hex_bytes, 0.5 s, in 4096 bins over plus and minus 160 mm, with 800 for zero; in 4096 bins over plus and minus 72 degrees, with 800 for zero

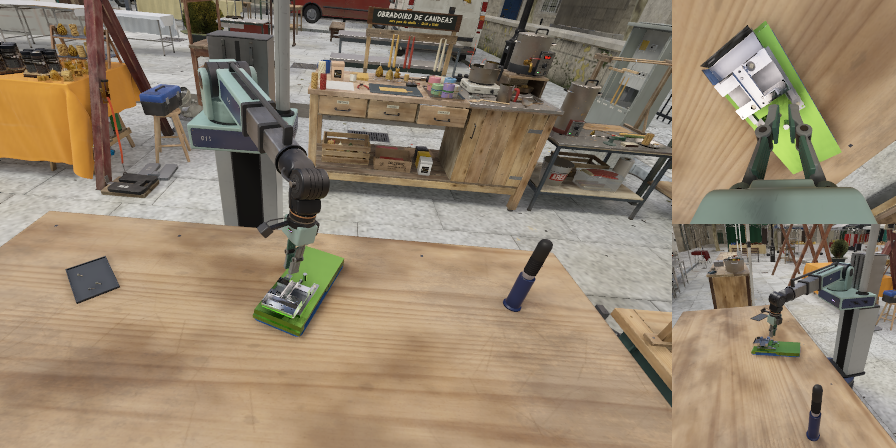R -68 585 645, -16 98 -10, -60 -1 80, 11. Base. Camera 686, 4 57 82, 100 -8 0

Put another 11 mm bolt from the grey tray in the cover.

C7CBBB9337FD750859E1C800800800
